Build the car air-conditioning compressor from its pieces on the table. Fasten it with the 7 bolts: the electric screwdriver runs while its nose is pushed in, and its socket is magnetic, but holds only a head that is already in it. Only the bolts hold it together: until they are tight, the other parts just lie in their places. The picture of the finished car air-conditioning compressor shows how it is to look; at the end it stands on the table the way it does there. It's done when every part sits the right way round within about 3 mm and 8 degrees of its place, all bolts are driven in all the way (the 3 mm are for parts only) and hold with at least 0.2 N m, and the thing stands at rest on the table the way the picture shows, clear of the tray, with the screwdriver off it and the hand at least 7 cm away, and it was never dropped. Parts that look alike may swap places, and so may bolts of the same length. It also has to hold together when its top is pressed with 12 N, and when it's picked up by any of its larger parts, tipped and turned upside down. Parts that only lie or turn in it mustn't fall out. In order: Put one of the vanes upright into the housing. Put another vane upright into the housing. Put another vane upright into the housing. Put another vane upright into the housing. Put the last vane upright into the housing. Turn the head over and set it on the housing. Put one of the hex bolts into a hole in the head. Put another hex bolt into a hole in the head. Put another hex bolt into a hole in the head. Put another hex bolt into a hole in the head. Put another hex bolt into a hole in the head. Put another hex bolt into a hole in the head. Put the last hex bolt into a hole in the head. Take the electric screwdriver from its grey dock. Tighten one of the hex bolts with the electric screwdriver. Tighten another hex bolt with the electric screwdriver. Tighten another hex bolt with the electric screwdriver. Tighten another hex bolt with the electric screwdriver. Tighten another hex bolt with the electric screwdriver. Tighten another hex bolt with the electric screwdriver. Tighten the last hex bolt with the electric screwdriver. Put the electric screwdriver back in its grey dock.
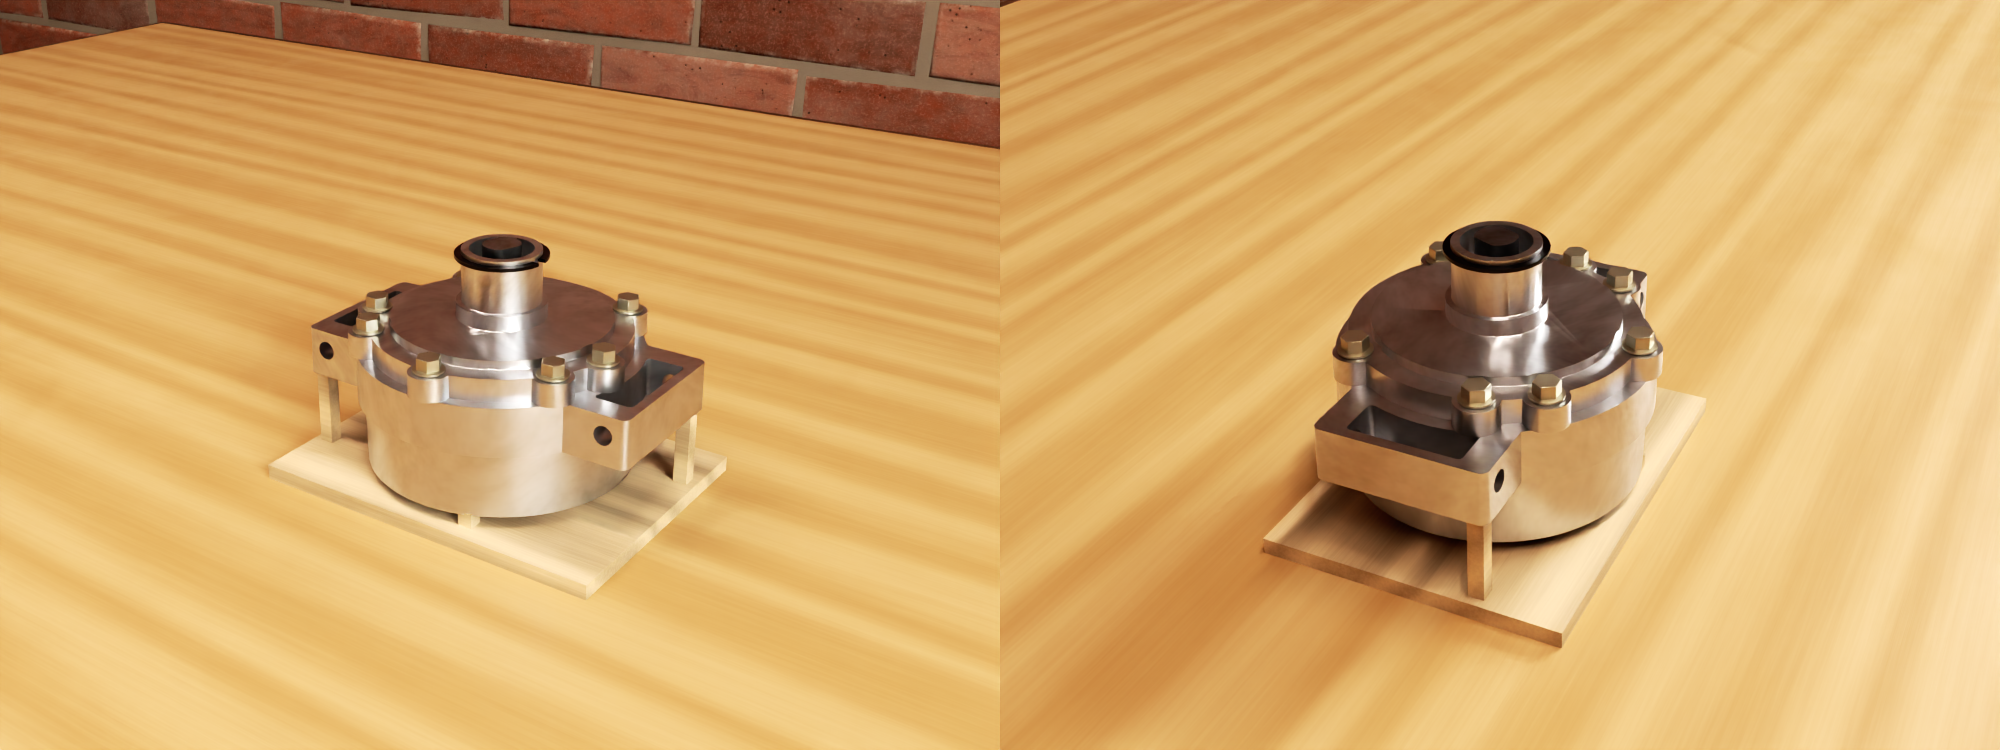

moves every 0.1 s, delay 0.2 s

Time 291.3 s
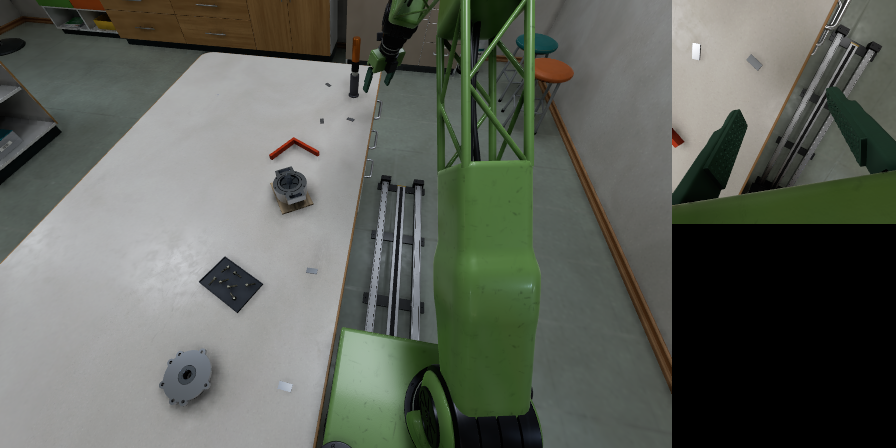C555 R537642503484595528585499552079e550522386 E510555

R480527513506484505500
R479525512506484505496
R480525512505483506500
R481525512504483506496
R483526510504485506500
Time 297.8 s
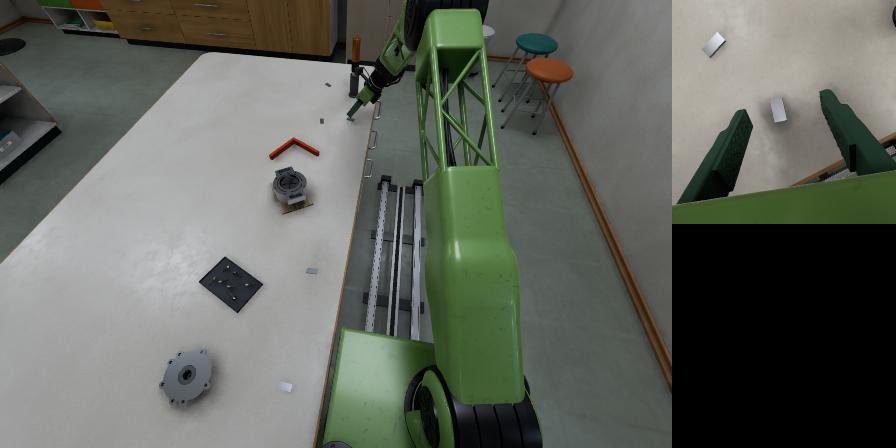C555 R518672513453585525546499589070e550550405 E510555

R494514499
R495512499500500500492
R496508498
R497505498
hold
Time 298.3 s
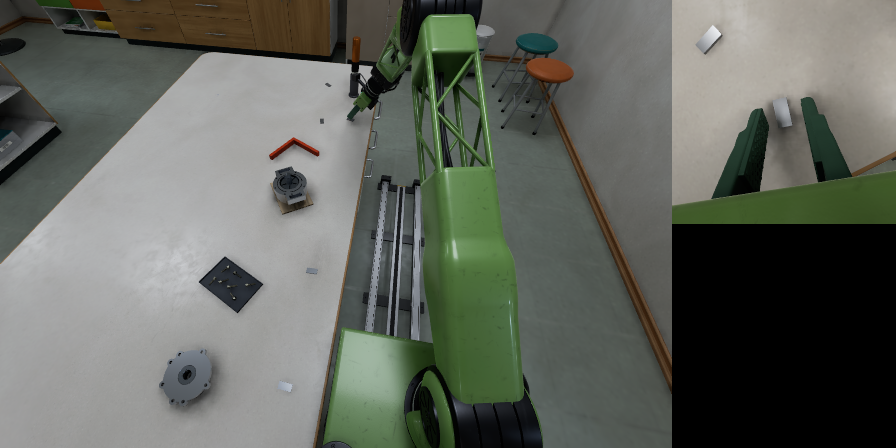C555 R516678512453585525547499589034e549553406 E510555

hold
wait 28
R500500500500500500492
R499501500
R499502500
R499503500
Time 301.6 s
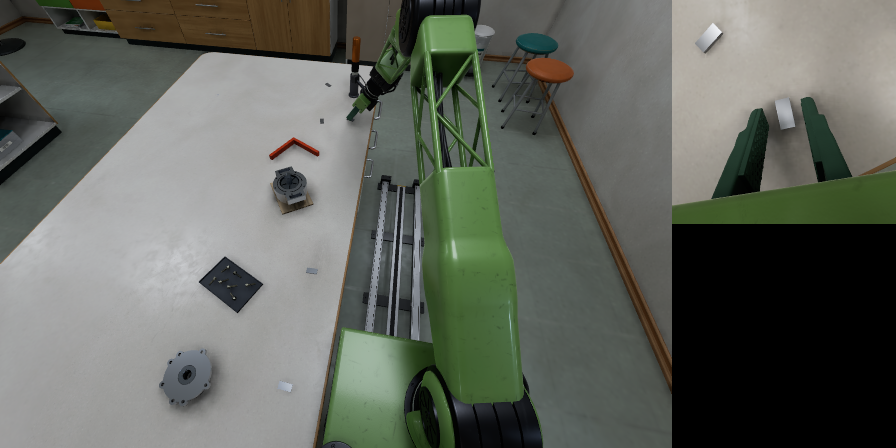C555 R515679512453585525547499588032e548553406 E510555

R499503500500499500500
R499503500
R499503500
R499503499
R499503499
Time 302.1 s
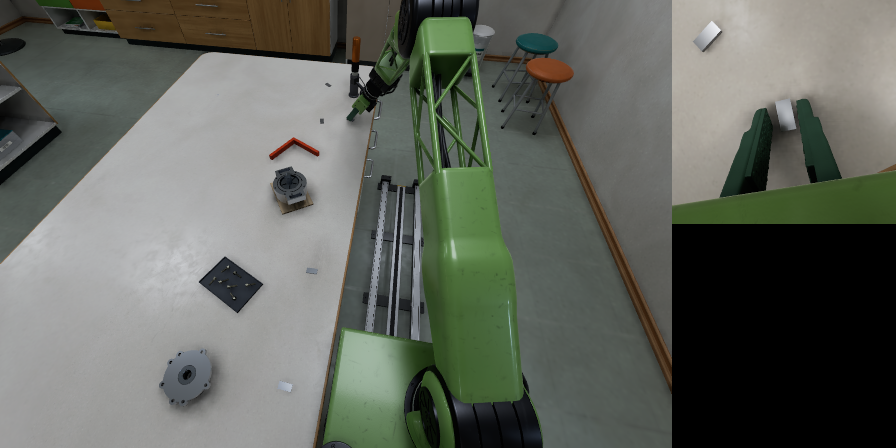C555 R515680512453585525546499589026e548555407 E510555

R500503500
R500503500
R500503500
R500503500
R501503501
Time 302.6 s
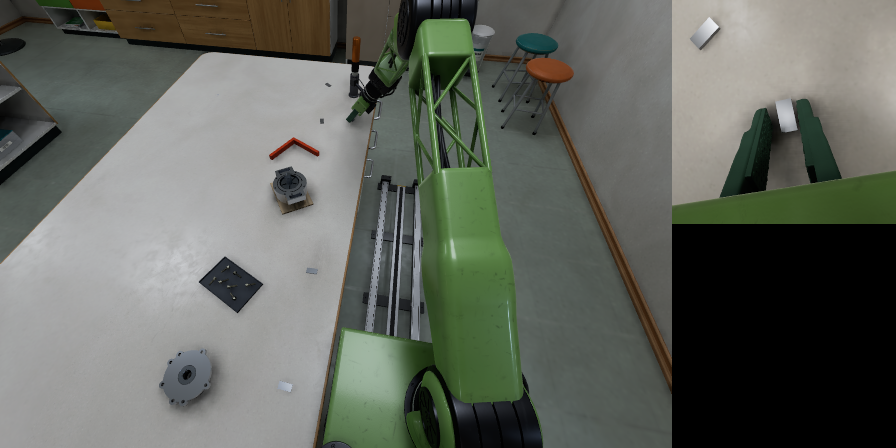C555 R514682512453585525546499589026e548555407 E510555

R501504501
R500500500
R500500501
hold
hold
hold
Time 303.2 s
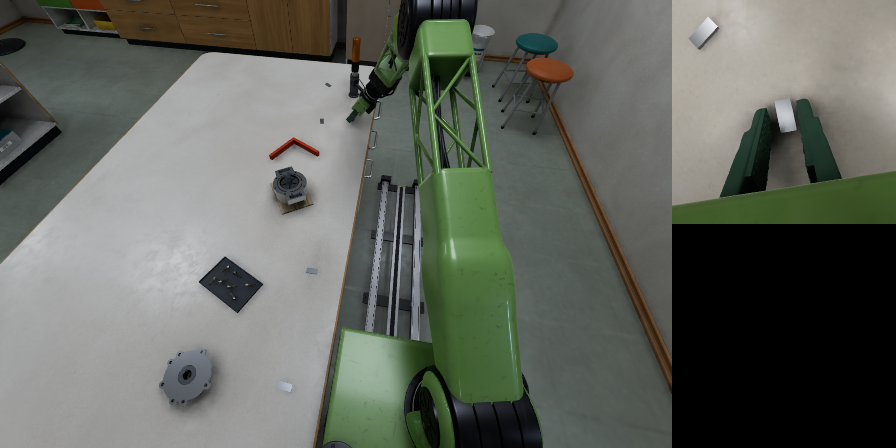C555 R514682512453585525546499589026e548556407 E510555

hold
R500500500500500500490
R500501500
R500502500500500500480
hold
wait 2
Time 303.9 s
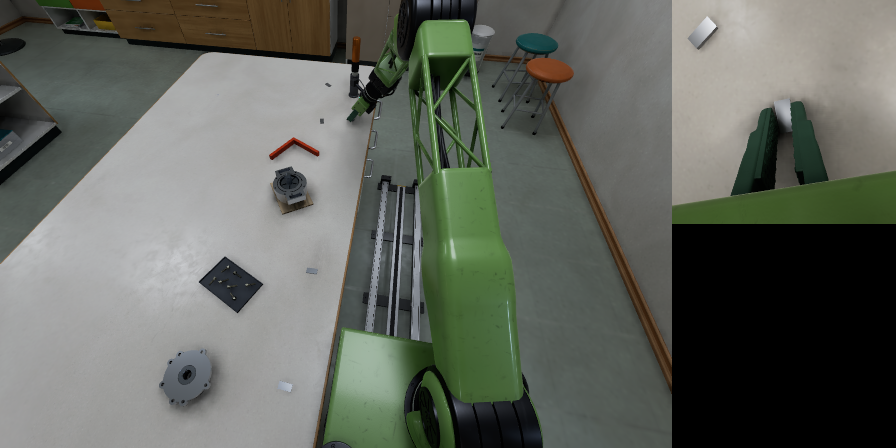C555 R514682512453585525546499589015e548556407 E510555

hold
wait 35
R500498500
R500492501
R500483501
R500476501
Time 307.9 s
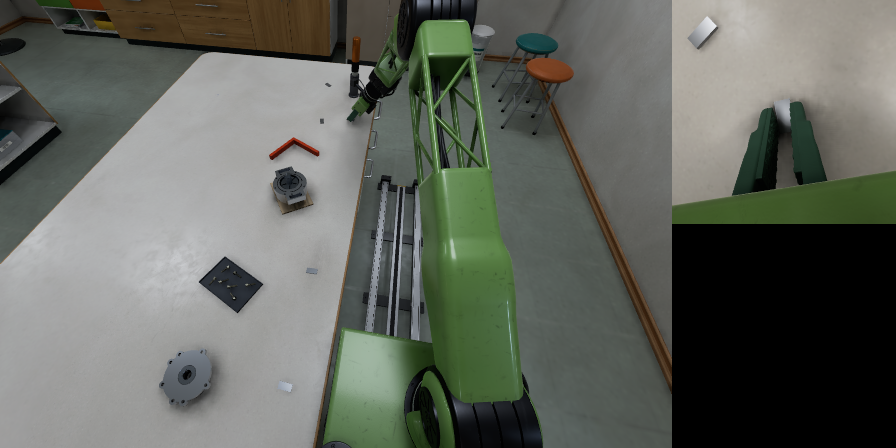C555 R515682512453585525546499589014e548556407 E510555

R500476501
R501483501
R501490501
R500494500
R499497499
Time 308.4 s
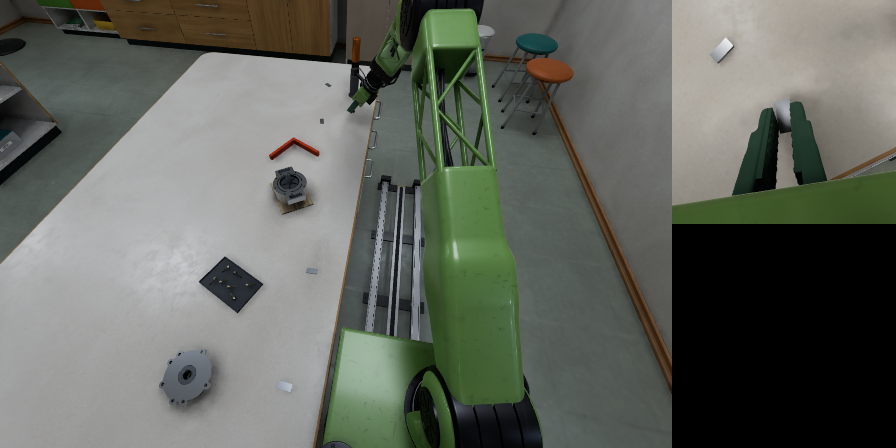C555 R515672513453585525546499589014e548550404 E510555

hold
R500499500
hold
hold
hold
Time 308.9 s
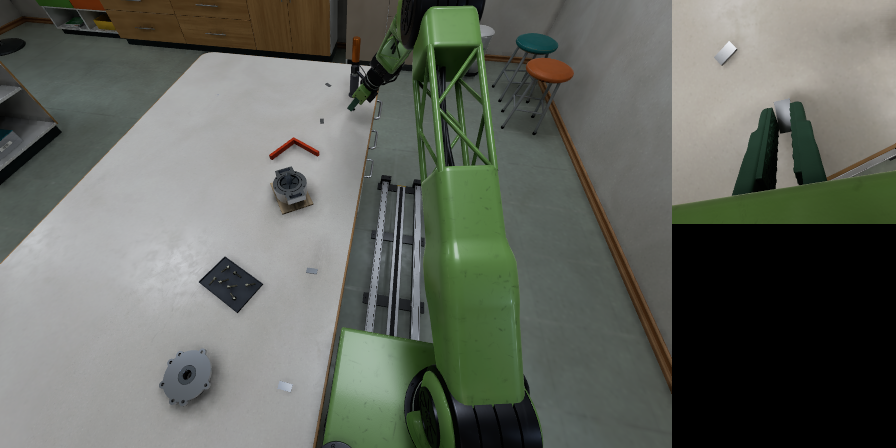C555 R515670513453585525546499589014e548549404 E510555

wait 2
B499500502
B494500511
B486500525
B477500540
B469501552
B464503562
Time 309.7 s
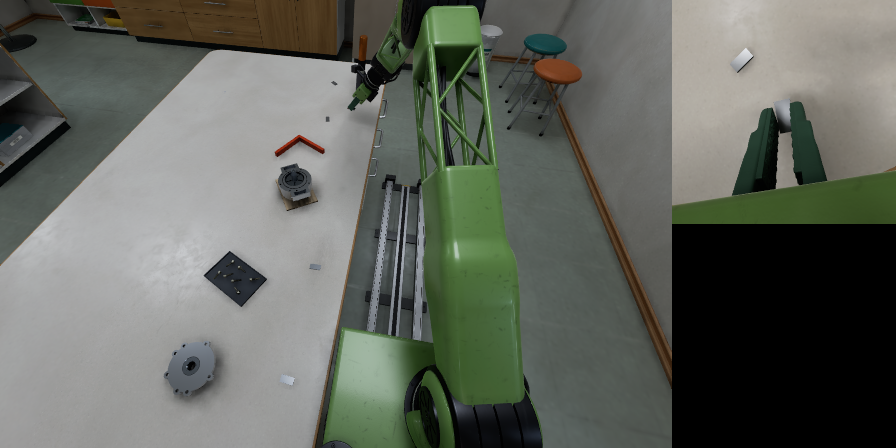C555 R515670513453585525546500589014e548549404 E510555

B460505569
B458507573
B458509574
B460511572
B464513566
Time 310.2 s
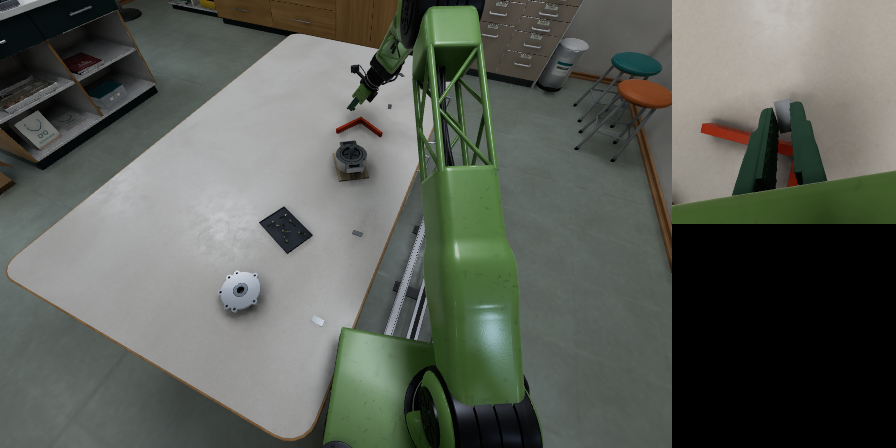C555 R515670513453585525546499589014e548549404 E510555

B469513558
B476511547
B484508533
B491505518
hold
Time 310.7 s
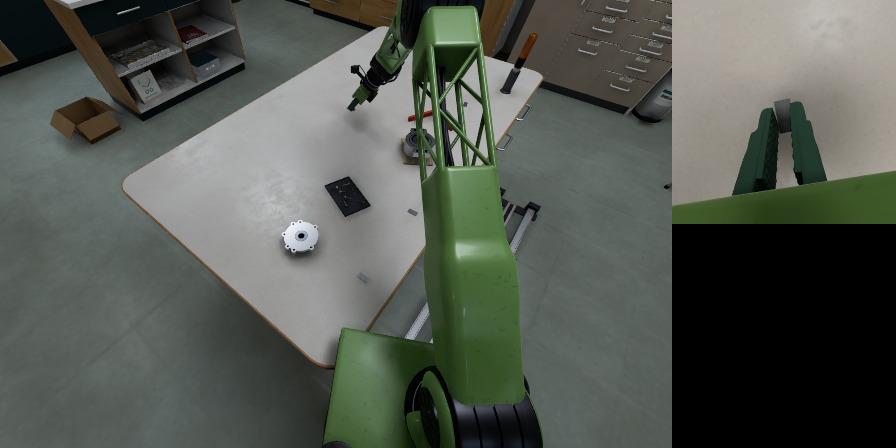C555 R515670513453585525546499589014e548549404 E510555

hold
hold
hold
hold
hold
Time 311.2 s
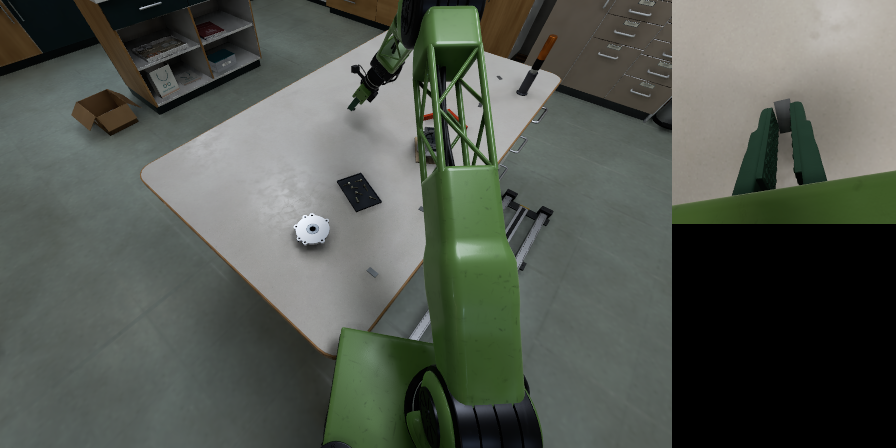C555 R515670513453585525546499589014e548549404 E510555

hold
hold
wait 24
R505501498499499498500
R512502496497499494500
R520503494495498490500
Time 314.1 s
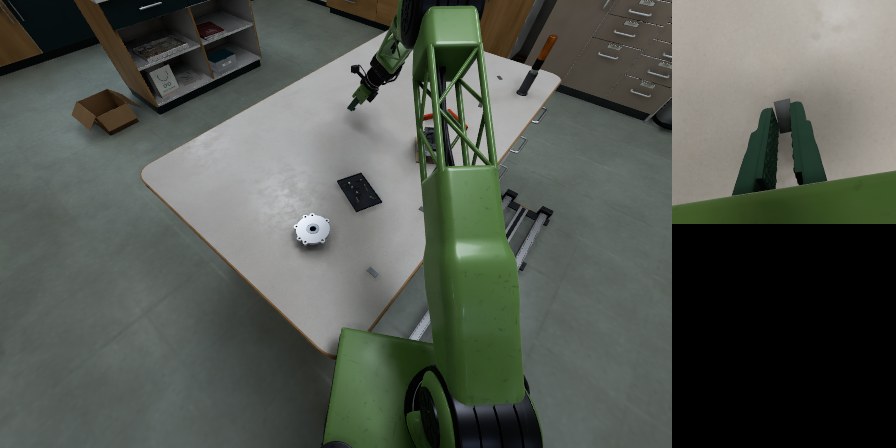C555 R515670512453585525546499589014e548549404 E510555

R525503492493497486500
R530503491493497484500
R532504491493497483500
R533504491492497482500
R533504491492497482500
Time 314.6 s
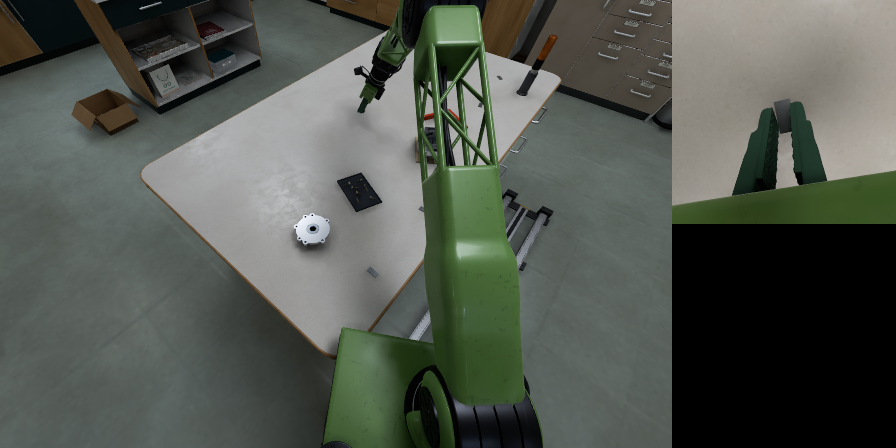C555 R527672509471595514541499591014e549549404 E510555

R532503491493497482500
R532502492493497482500
R530502492493497482500
R530502492494496482500
R530501493494496482500
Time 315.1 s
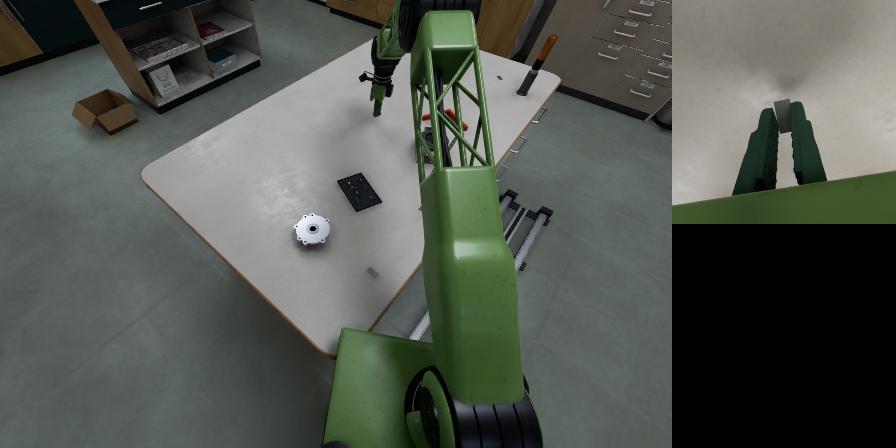C555 R544673504502600500535499594014e548551405 E510555

R530501494494496481500
R530501494494497481500
R530500493494497481500
R530500494495497482500
R529500495495496482500
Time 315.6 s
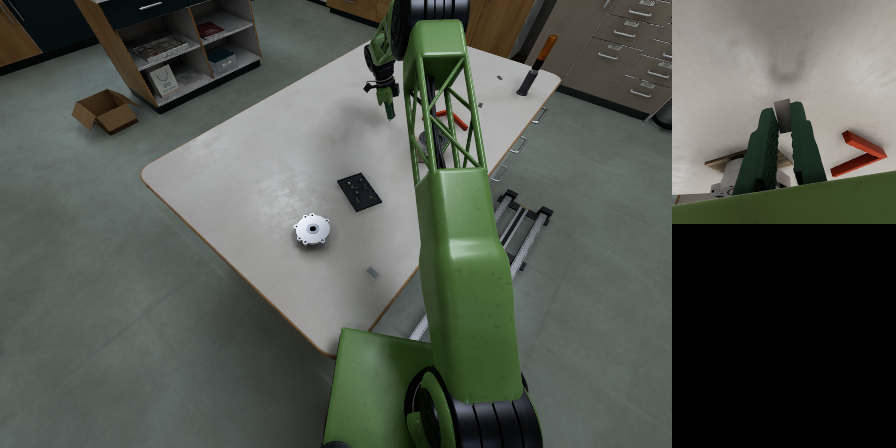C555 R560674500534594491529499596014e545556407 E510555

R529499495495496481500
R530499495495497481500
R531498495496497481500
R531498495496497481500
R529499495496497482500
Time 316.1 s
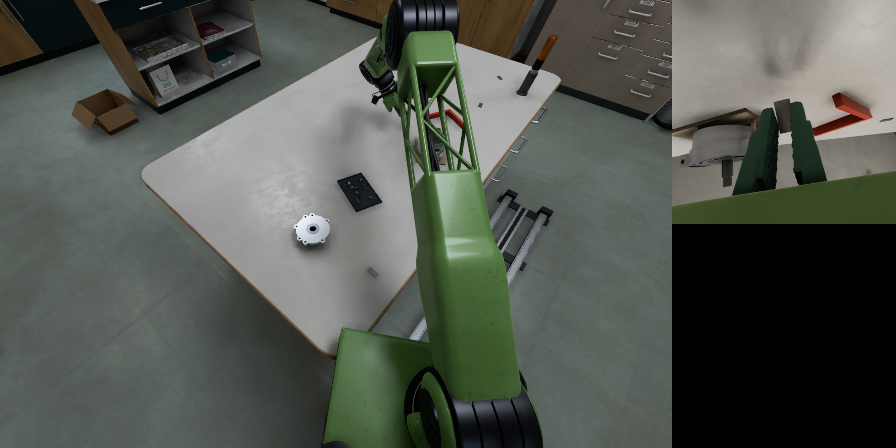C555 R576674497563577486522499597014e543562410 E510555

R527501494496497483500
R521506495497498487500
R512512498498499492500
R506512500
R501507500
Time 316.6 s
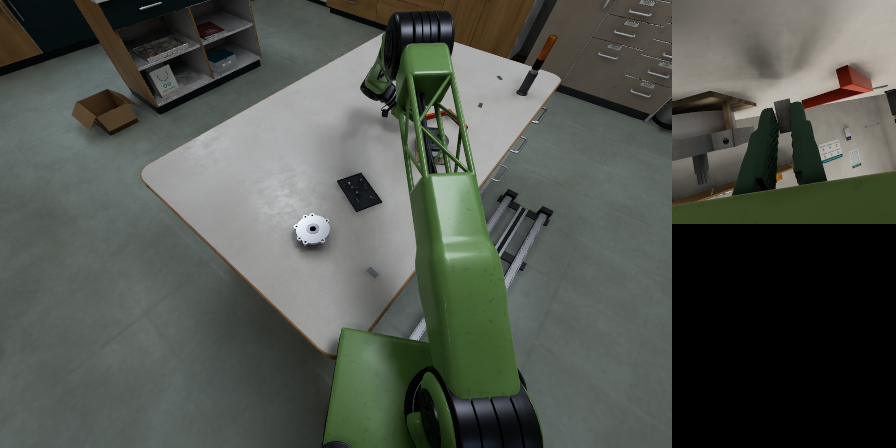C555 R589675495582556485518500598014e544569413 E510555

R500503499
hold
hold
hold
hold
hold
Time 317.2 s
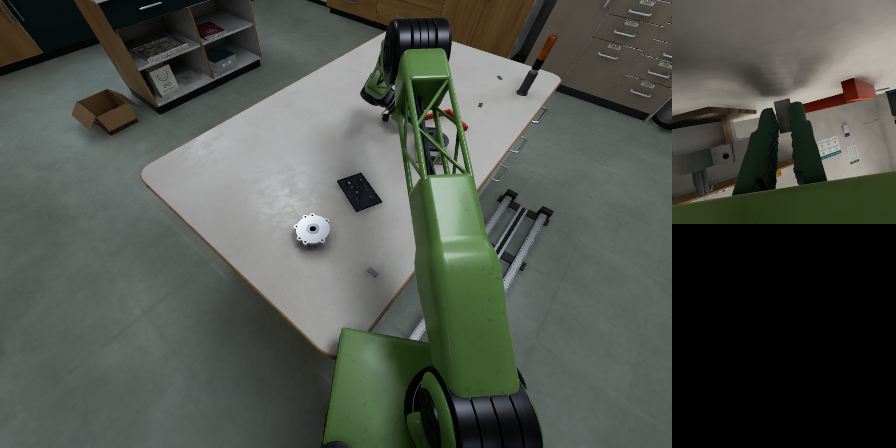C555 R590678494583554485518500598014e544572414 E510555

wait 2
R500501500
R500503499
R500504499
R500503500
R500503500
R500503499
R500503499
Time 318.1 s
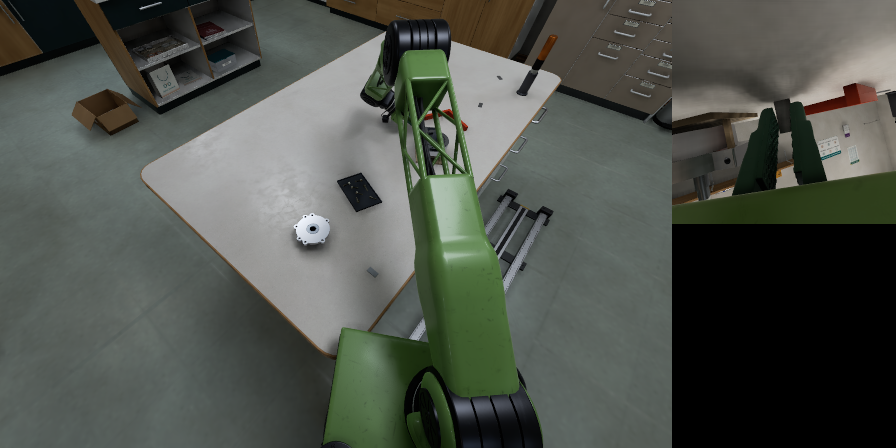C555 R590679494583554485518500598014e544573414 E510555

R500504499500500500500
R500500500
hold
hold
hold
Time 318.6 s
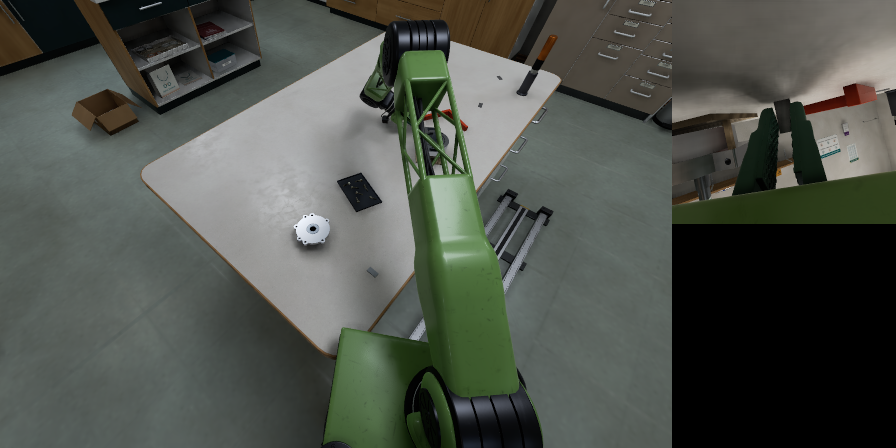C555 R590679494583554485517500598014e544573414 E510555

hold
hold
R500500499500500500514
hold
hold
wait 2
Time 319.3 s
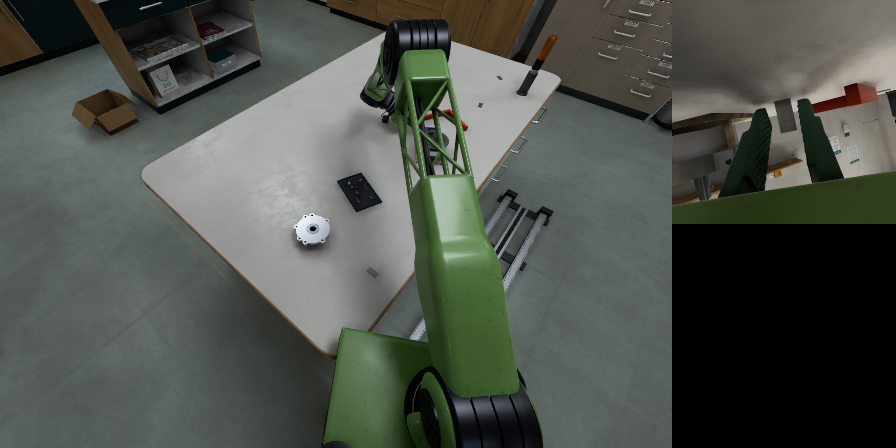C555 R590679494583554485517500598028e544573414 E510555

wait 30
R499495500
R496486499500502501500
R494484499501506504500
R495490499502510507500
R497496499503514509500
R497498499503516510500
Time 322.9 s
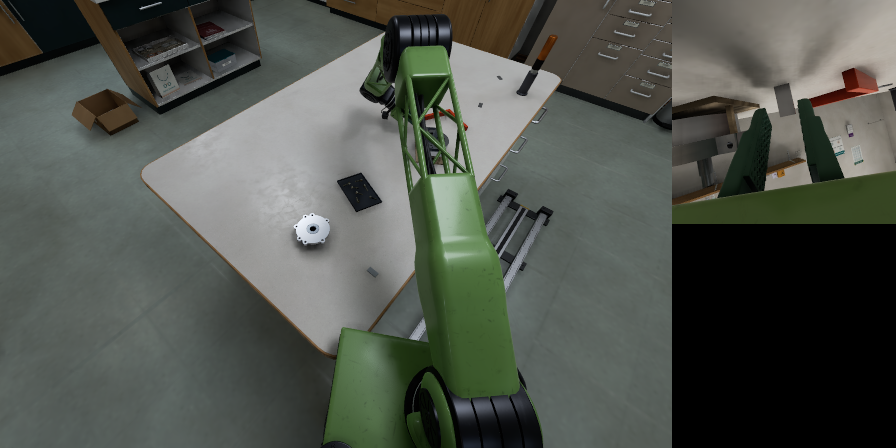C555 R589675494581556483521500598028e544570414 E510555

R497500500504516509500
R497501500504515509503
R497500500505515509503
R499499500505516509503
R499500500506516509503
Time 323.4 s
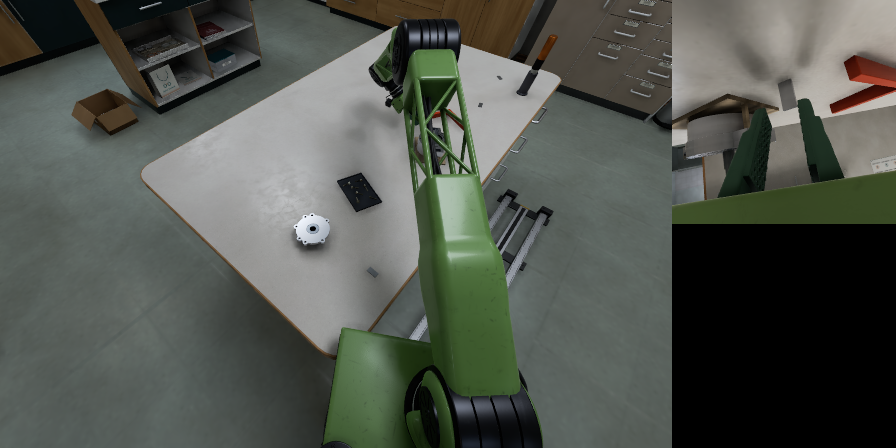C555 R587674494563570467547499588028e550573415 E510555

R498500500507516508503
R498498500507516508497
R499499500507516507500
R499500500508516507500
R499500500508515507500
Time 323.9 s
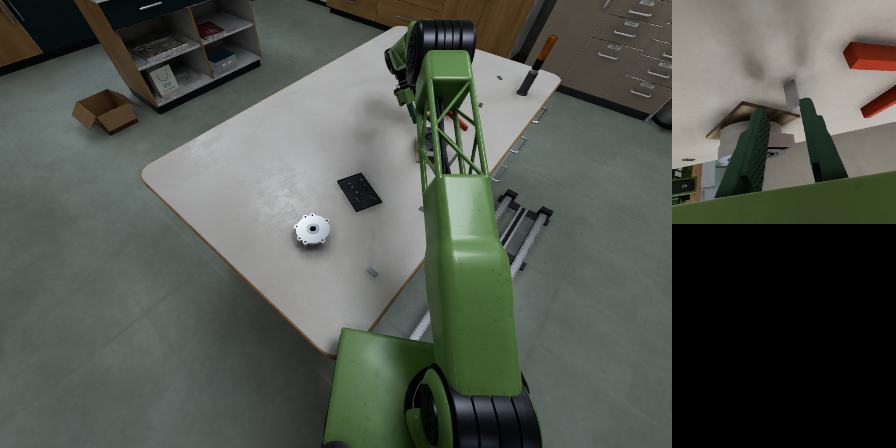C555 R586673494541582460571499571027e558573415 E510555

R501500500508515506500
R501500501509516506500
R501499501510516505500
R501498501509516504503
R500500501509515504503
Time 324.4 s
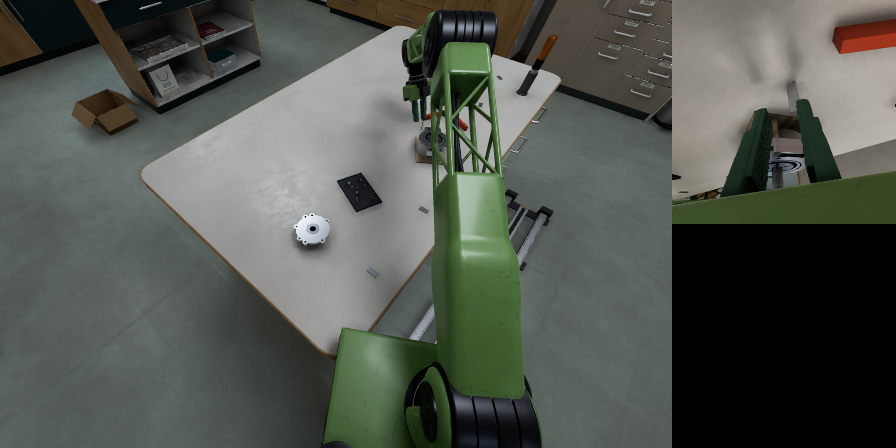C555 R585673494520591465588499547026e566567412 E510555

R501500501510515504503
R502498501510516503496
R502499501510516502495
R502499501510516501500
R503499500510516501500
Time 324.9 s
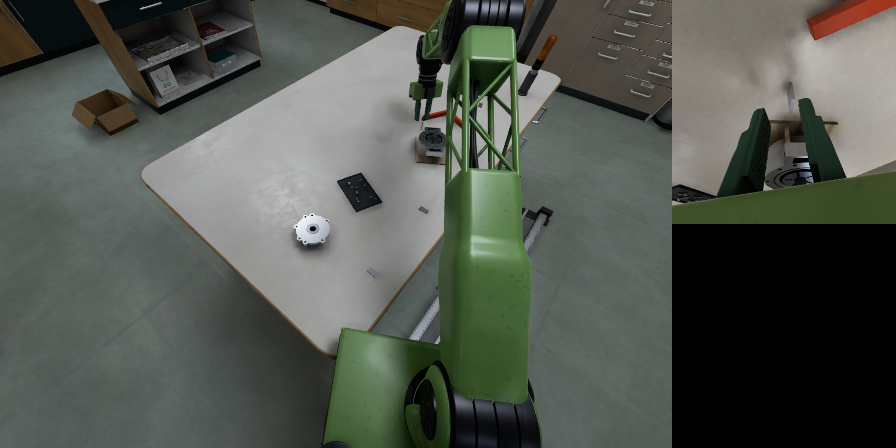C555 R586673495505597478598500519027e572558408 E510555

R503499501510515500500
R503499500510514500500
R503500500508511499500
R503502499506508499500
R501504500503505500500
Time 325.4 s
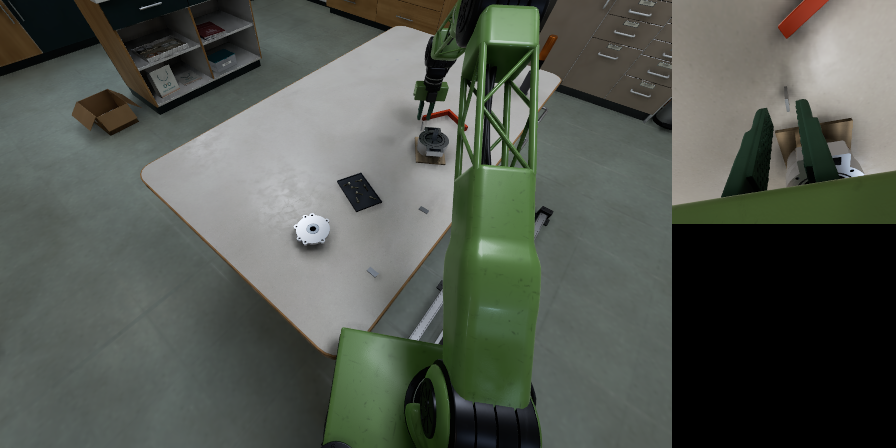C555 R588672495500600495600500490025e575547402 E510555

R501504500
R500504500
hold
hold
hold
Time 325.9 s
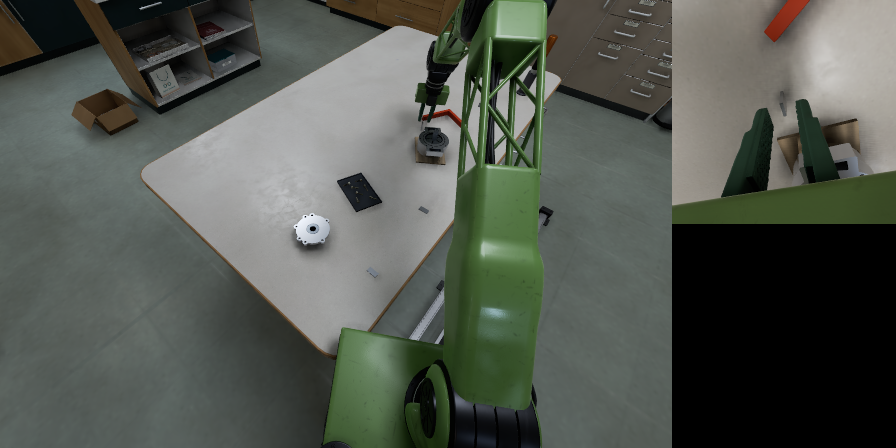C555 R589674495500600500598500482025e575545400 E510555

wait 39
R500501500500500500495
R500504499
R500508498500500500497
R501510498
R501509498
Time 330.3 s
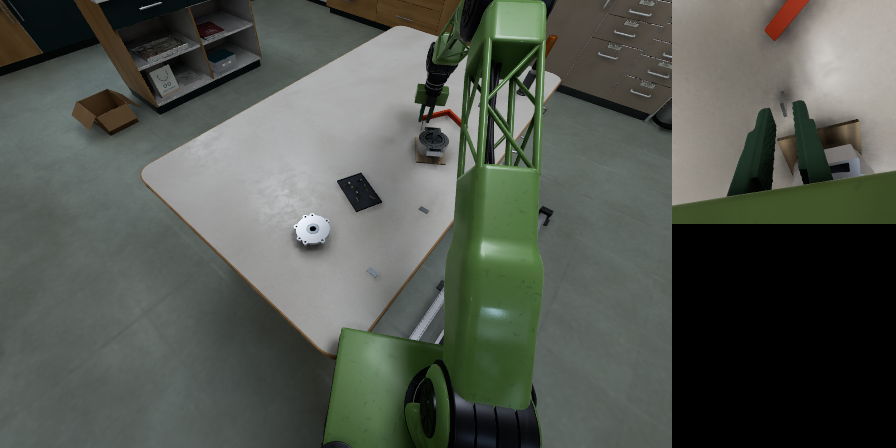C555 R588675495500600500598500482017e575546401 E510555

R500506498
R500504499
R500502500
R500501500500500500503
R500500500500500500483
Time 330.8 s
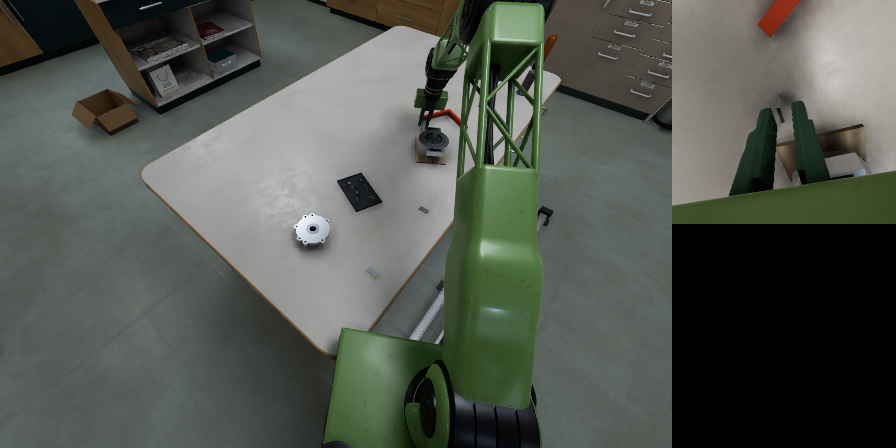C555 R589679494500600500598500482017e576547401 E510555

R500500500
hold
hold
hold
hold
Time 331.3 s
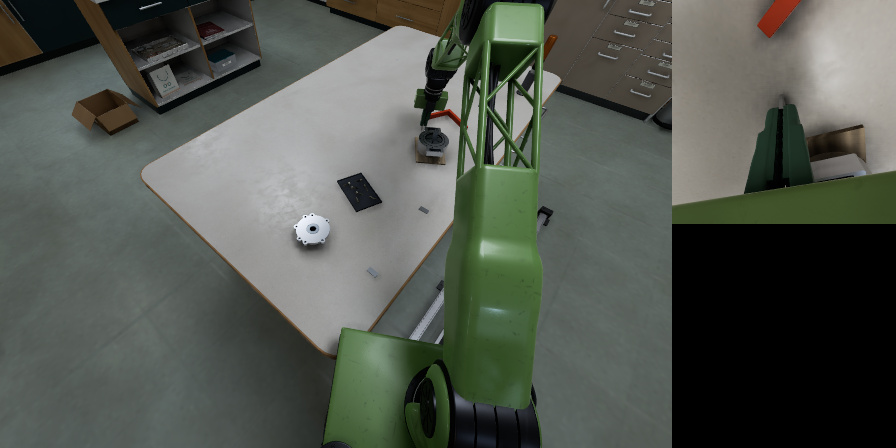C555 R589679494500600500598500482002e576547401 E510555

hold
hold
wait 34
R500494500
R499483500500498500500
R498474497500494500500
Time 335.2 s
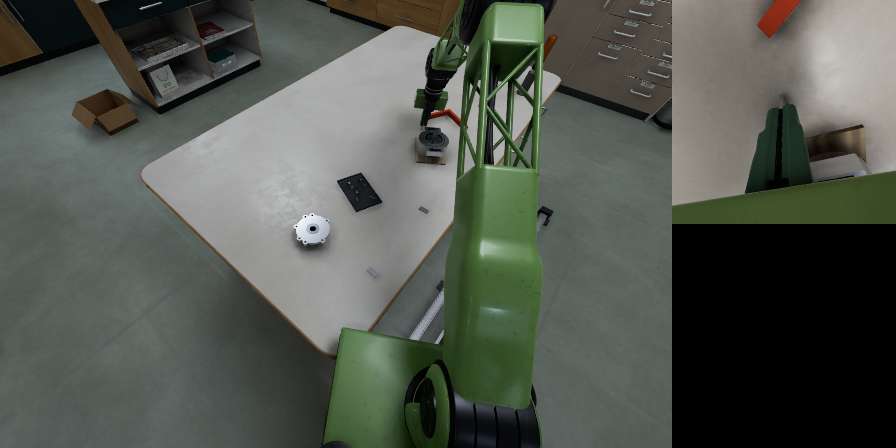C555 R589679494500600500598500482002e576547401 E510555

R498471491500488500500
R499471486500484500500
R501472482500483500500
R505473479500482500500
R510474475500481500500
